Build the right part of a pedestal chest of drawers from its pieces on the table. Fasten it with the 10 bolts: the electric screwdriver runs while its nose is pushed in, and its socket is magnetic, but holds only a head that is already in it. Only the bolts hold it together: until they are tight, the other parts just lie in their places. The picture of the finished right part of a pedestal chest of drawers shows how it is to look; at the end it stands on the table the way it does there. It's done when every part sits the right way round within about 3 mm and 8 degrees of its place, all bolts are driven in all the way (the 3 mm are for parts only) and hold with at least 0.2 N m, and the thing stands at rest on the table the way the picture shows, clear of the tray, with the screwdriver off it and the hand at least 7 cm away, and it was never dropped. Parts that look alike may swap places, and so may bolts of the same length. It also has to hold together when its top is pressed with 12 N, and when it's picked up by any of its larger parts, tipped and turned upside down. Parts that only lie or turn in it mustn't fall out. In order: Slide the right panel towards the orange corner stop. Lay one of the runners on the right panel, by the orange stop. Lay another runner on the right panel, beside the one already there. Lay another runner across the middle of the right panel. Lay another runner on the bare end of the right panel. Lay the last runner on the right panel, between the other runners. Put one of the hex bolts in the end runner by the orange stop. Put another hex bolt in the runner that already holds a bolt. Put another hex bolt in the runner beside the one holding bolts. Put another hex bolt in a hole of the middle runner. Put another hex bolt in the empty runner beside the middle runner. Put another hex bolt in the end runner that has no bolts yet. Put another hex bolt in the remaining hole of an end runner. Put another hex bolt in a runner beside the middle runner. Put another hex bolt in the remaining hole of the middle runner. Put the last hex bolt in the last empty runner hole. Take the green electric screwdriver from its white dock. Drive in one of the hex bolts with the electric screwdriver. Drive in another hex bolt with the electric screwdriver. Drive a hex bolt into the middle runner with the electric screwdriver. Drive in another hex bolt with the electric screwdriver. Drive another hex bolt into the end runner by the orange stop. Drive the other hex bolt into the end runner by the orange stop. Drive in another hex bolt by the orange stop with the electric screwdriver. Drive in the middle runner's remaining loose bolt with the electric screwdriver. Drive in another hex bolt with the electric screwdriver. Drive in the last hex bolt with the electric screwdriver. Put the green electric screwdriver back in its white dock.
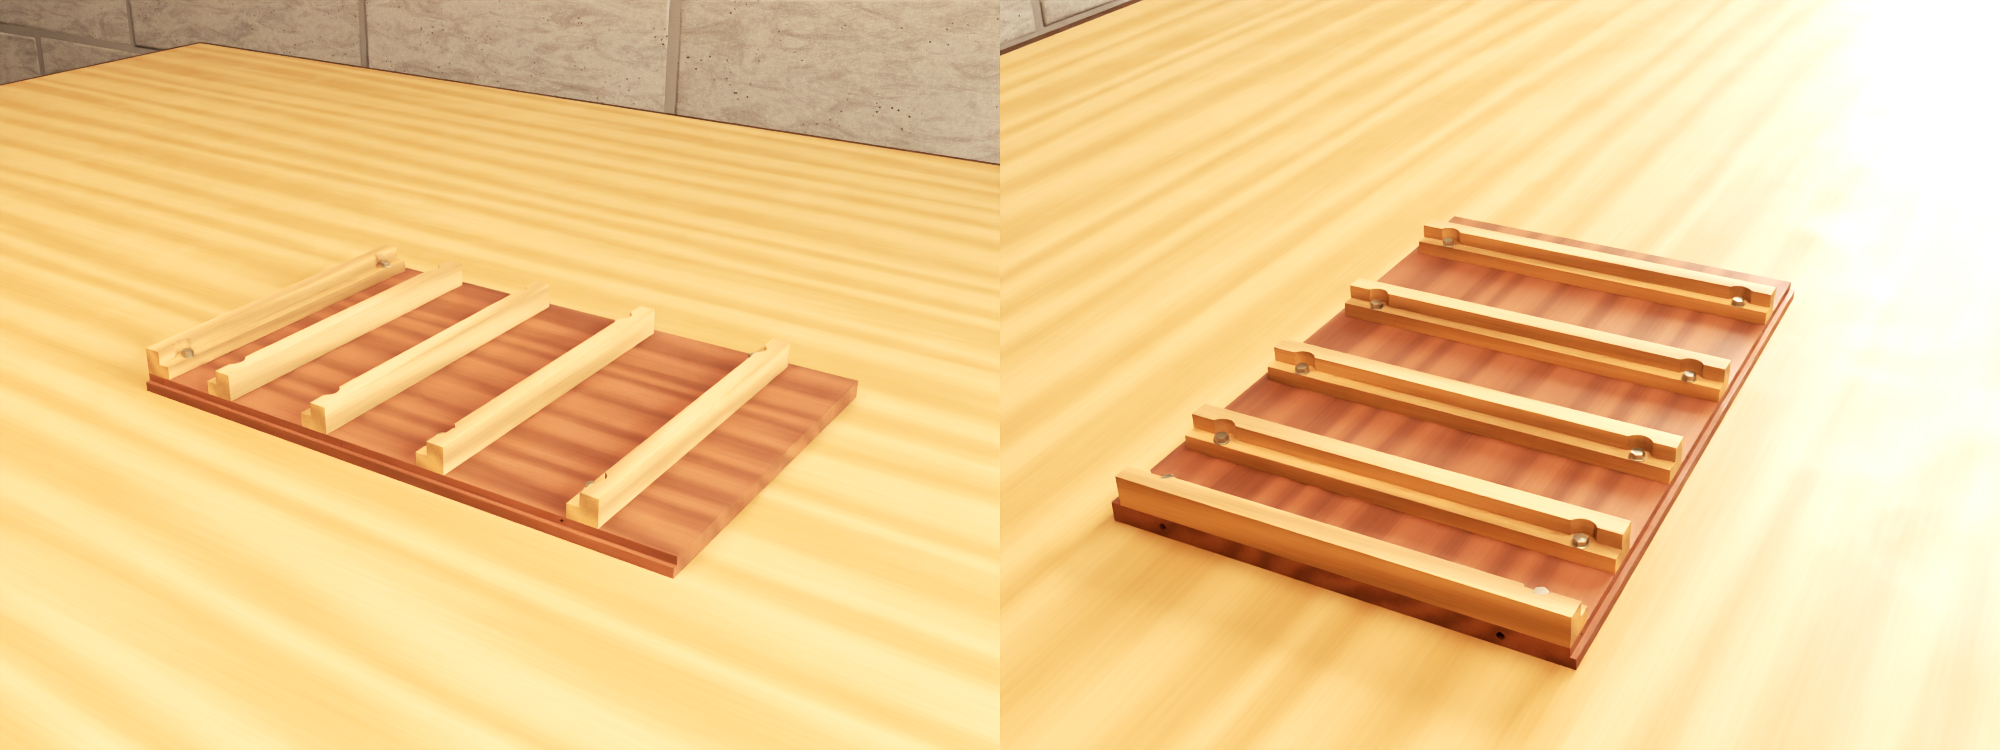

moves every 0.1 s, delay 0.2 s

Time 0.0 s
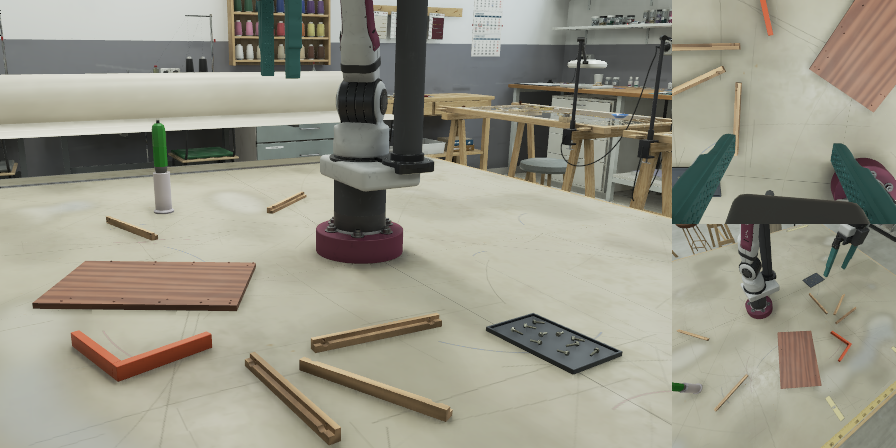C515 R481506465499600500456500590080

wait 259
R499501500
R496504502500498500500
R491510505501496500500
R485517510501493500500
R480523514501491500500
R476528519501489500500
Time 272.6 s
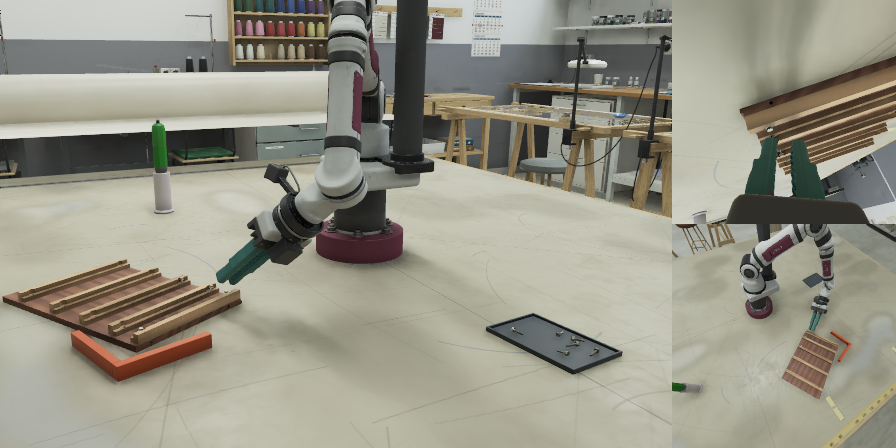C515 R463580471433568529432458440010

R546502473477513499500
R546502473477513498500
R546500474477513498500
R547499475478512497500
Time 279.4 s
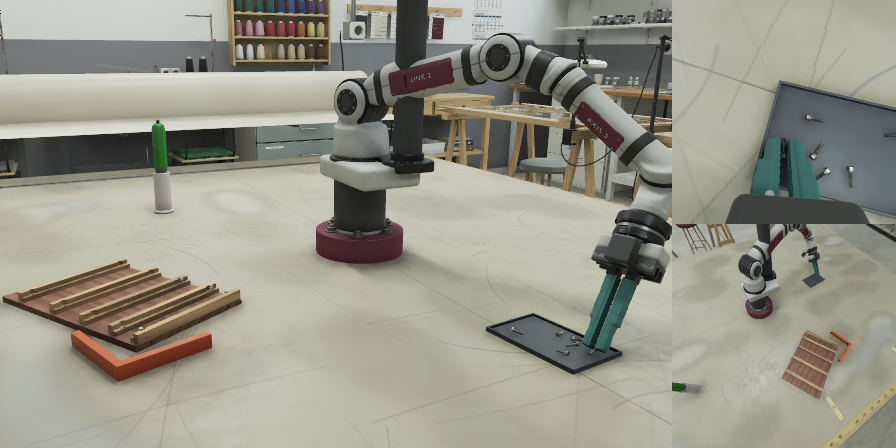C515 R583588436458583463435500576006

R478484498505497503500
R466488499507495504500
R456494500509493505500
R449498501511492506500
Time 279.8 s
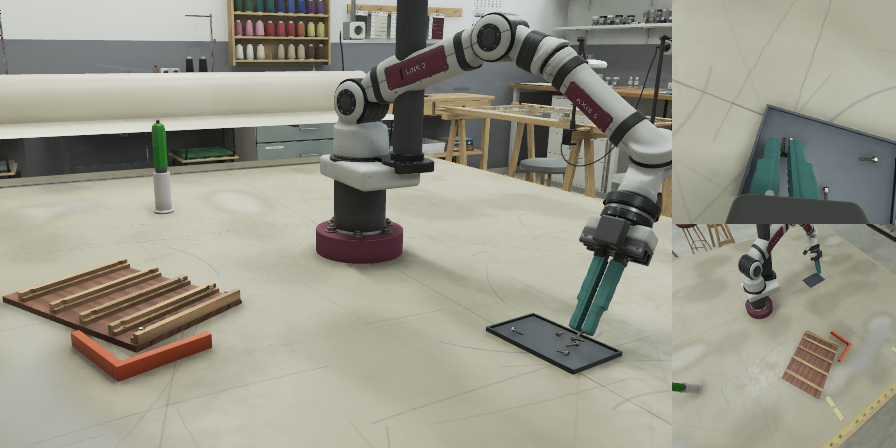C515 R574582435458584466430494571006

R446499503512492506500
R446499505512491506500
R446500509512490506500
R445501513513490506500
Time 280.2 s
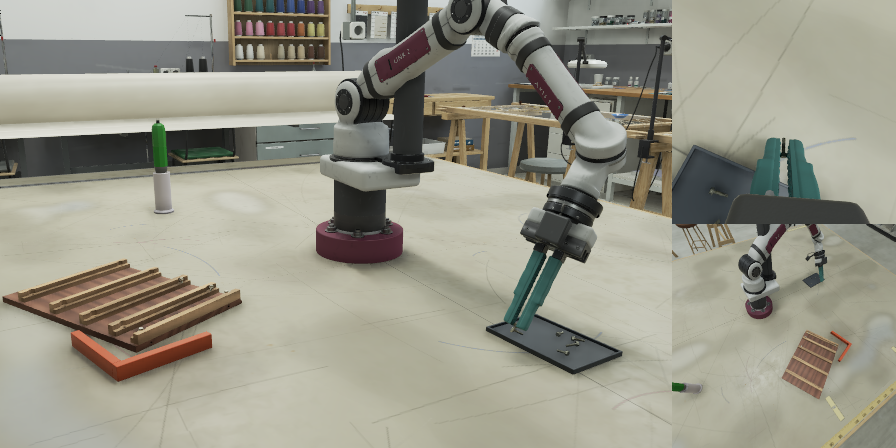C515 R554581435455585473424479561006

R446501514513490506500
R446499513514490505500
R447498515515490505500
R448498518515489505500
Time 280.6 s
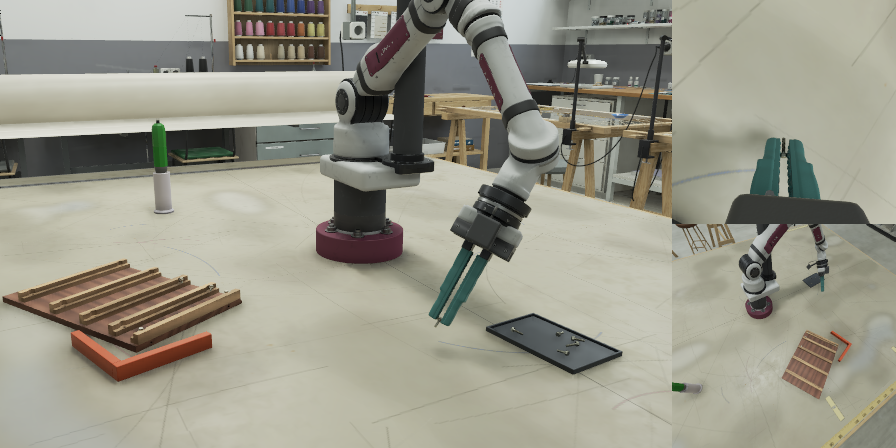C515 R530582440453586482417463543006

R449498520515488505500
R450498520516488505500
R450498521517488504500
R450498521517488504500
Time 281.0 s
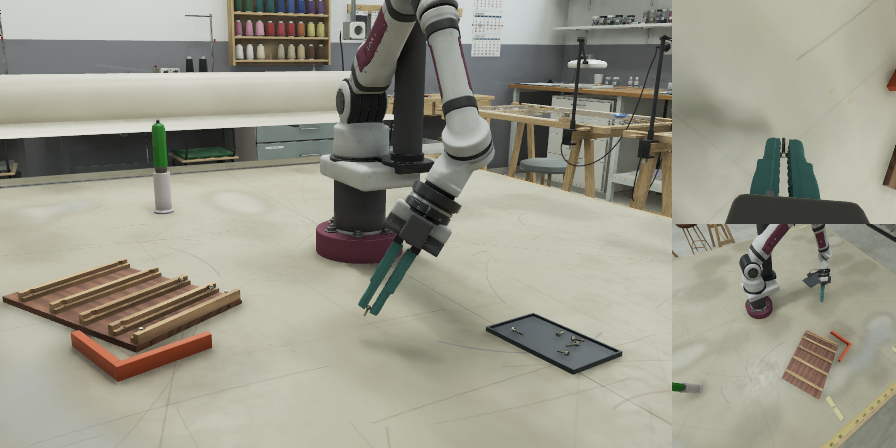C515 R505581449449586494414450515006

R452498522517487503500
R454498523518487503500
R454497525519487503500
R454496527520486502500
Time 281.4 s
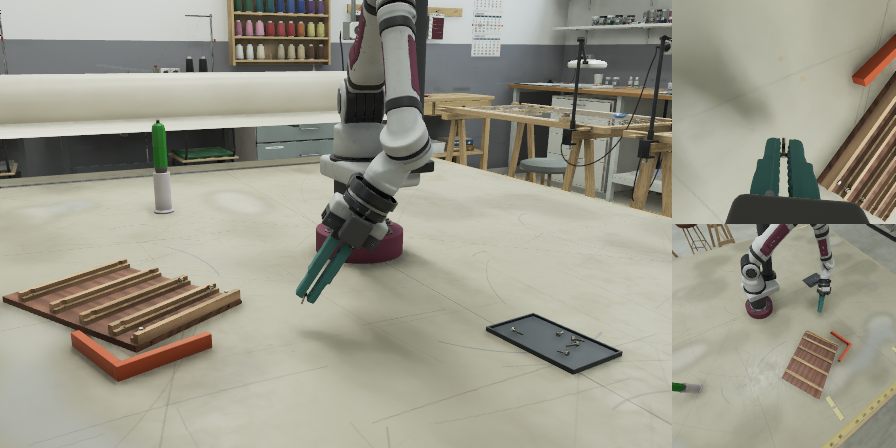C515 R486580457447585504416447489006

R453497528520486501500
R452498528520487500500
R453498528520487500500
R455498528520487500500
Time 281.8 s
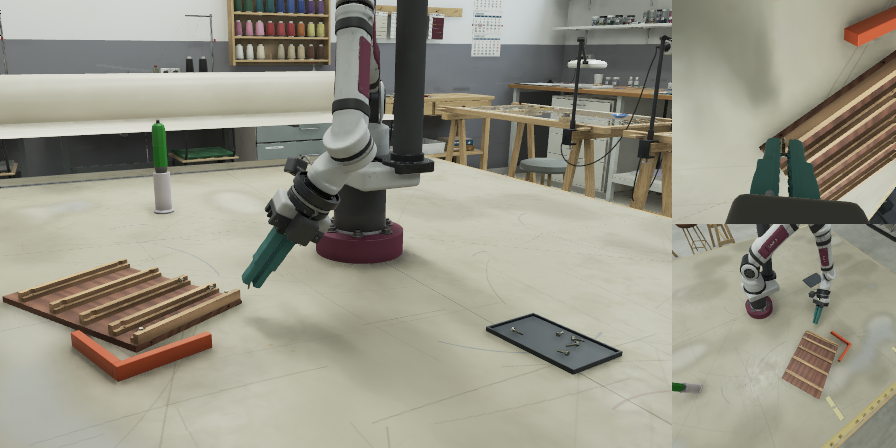C515 R466579469444581517422454457006

R455498529520487499500
R455499531519488498500
R457499533519488498500
R460500532519489498500
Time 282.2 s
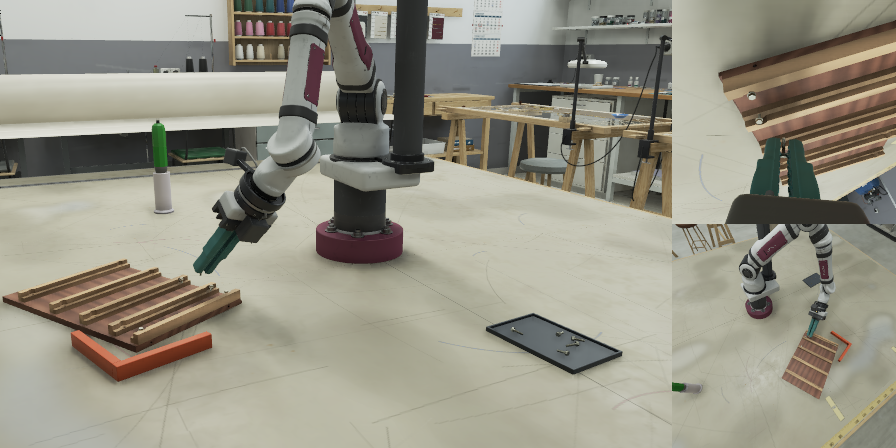C515 R444578483441575530433476430006

R466504529516491498500
R474507524513492499500
R483510516508495499500
R491512508504498500500
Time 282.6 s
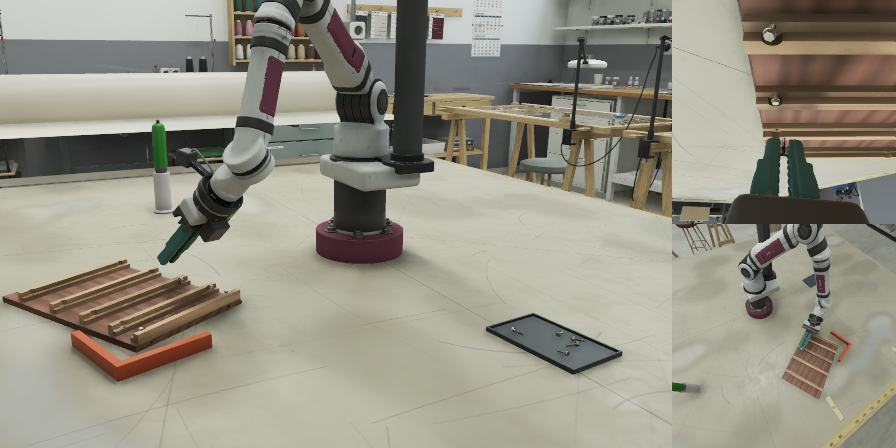C515 R430579494440570538442494419006

R496511503502499500500
R499507502
R500503501
hold
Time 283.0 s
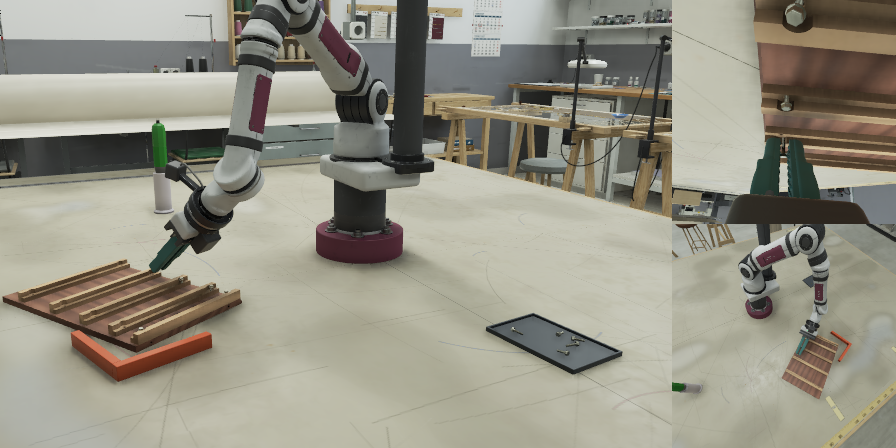C515 R426584498439568541445500417006

hold
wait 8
R499500501
R498501501
R497501502
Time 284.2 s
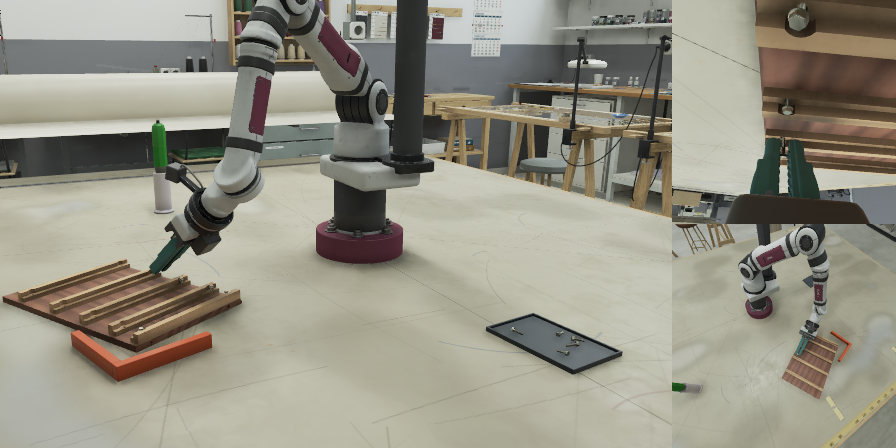C515 R426584498439568540445500417006

R496500502
R495500502
R495500503
R497501503
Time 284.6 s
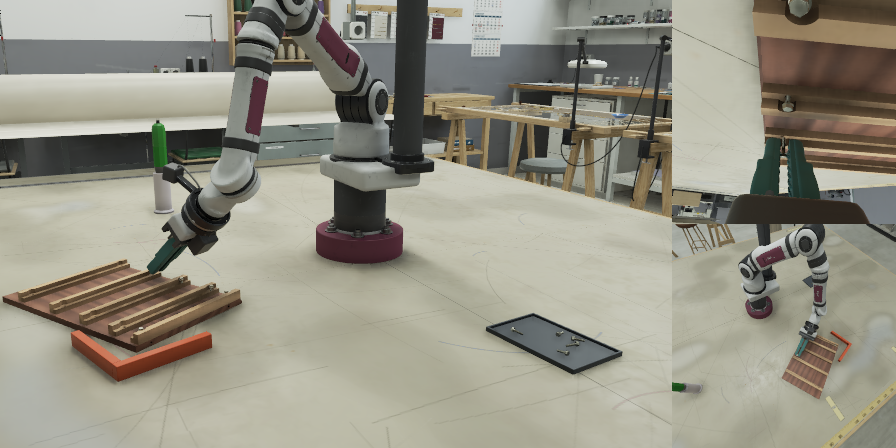C515 R425584499439568540445500417006

R499502502
R500502501
R500502500
hold
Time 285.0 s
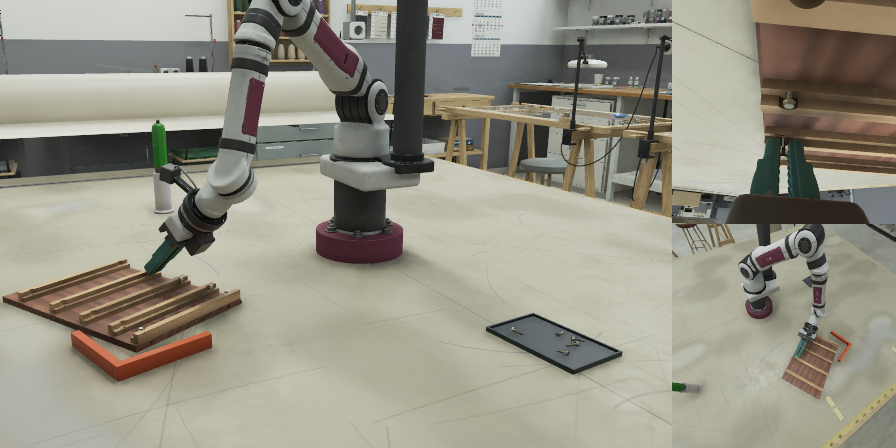C515 R424585500439568540445500417006

R500501500
R501502500
R501503500
R500500500
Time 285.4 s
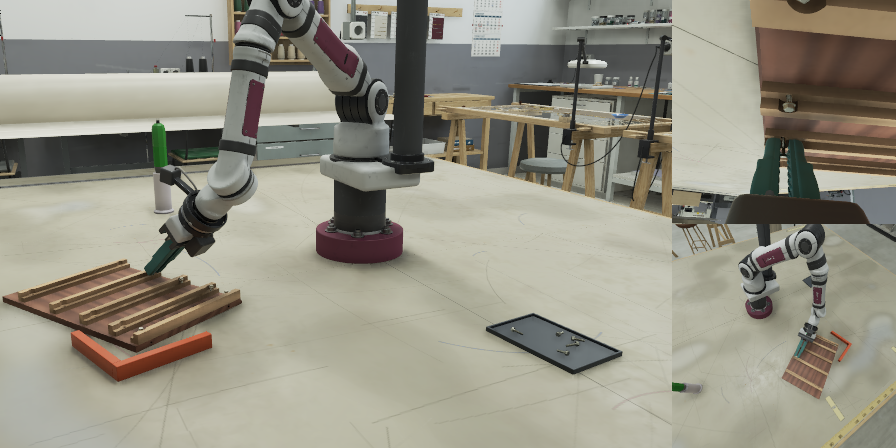C515 R424585500439568541445500417006

hold
hold
hold
hold
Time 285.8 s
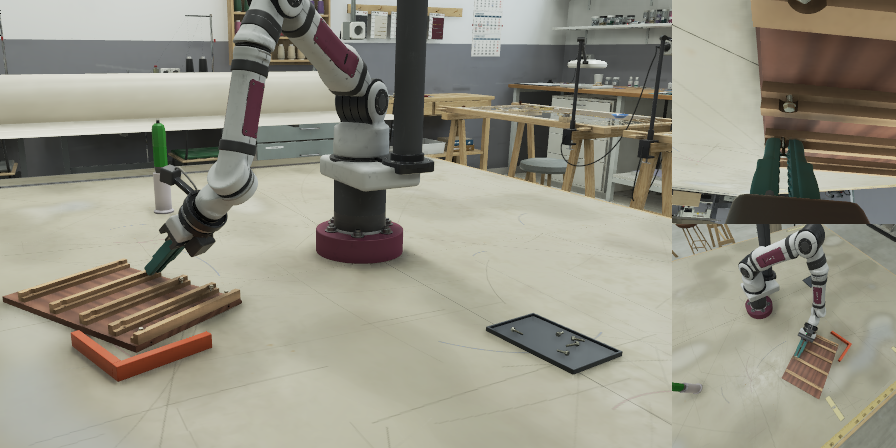C515 R424585500439568540445500417006

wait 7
R501499500
hold
hold
hold
R499501501
hold
R500501500
